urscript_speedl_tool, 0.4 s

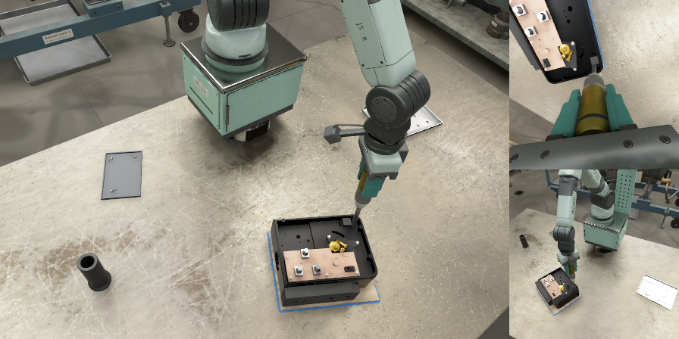R 274 606 436, 10 99 -2, -3 2 100, 33. Camera 829, 6 80 60, 100 -8 0

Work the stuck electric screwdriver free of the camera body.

speedl(in_tool([-0.010, -0.007, 0.003, -0.04, 0.06, 0.01]), a=5)
rq_move(255)
